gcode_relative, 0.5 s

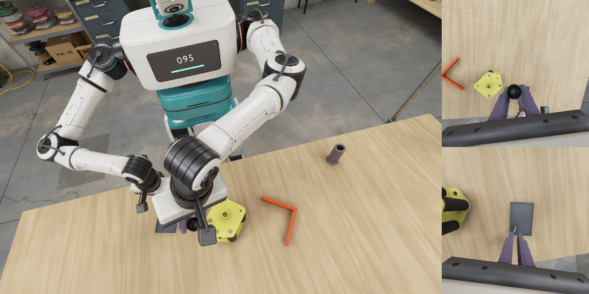R 402 -184 71, -1 0 -100, -32 -95 0, 11. L 565 -68 296, 3 -24 -97, 28 -93 24, 30. Base. Camera 712 31 799, -56 2 -83, 19 98 -11

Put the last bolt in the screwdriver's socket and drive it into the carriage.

T1 G91 G1 X0.1 Y4.9 Z-4.0 A-0.1 B0.3 C-2.8 S11.2
T2 G91 G1 X0.0 Y0.0 Z0.0 A0.0 B0.0 C0.0 S19.4
